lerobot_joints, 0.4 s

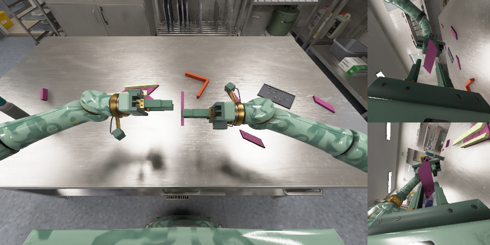R joints 59 48 -69 114 -38 34 -42, 437 -9 160, 1 100 -1, 51 -1 -86, 27. L joints 63 52 -71 111 -31 40 132, 457 42 173, 0 -100 0, 50 0 -87, 38. Torso joints 221. Base. Head 0 56. Camera 190 0 482, 56 0 -83, 0 -100 0
{"right_j1.pos": 58.9, "right_j2.pos": 48.1, "right_j3.pos": -69.5, "right_j4.pos": 113.7, "right_j5.pos": -37.9, "right_j6.pos": 33.7, "right_j7.pos": -42.0, "right_grip.pos": 25, "left_j1.pos": 63.3, "left_j2.pos": 52.1, "left_j3.pos": -70.8, "left_j4.pos": 110.6, "left_j5.pos": -30.7, "left_j6.pos": 40.1, "left_j7.pos": 131.8, "left_grip.pos": 35, "t1.pos": 221.2, "forward.pos": 0.0, "left.pos": 0.0, "turn_left.pos": 0.0, "pan.pos": -0.1, "tilt.pos": 55.9}

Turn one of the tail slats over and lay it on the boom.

{"right_j1.pos": 58.9, "right_j2.pos": 48.1, "right_j3.pos": -69.5, "right_j4.pos": 113.7, "right_j5.pos": -37.9, "right_j6.pos": 33.7, "right_j7.pos": -42.0, "right_grip.pos": 0, "left_j1.pos": 65.4, "left_j2.pos": 48.9, "left_j3.pos": -72.8, "left_j4.pos": 109.6, "left_j5.pos": -31.7, "left_j6.pos": 37.8, "left_j7.pos": 134.3, "left_grip.pos": 35, "t1.pos": 221.2, "forward.pos": 0.0, "left.pos": 0.0, "turn_left.pos": 0.0, "pan.pos": -0.1, "tilt.pos": 55.9}
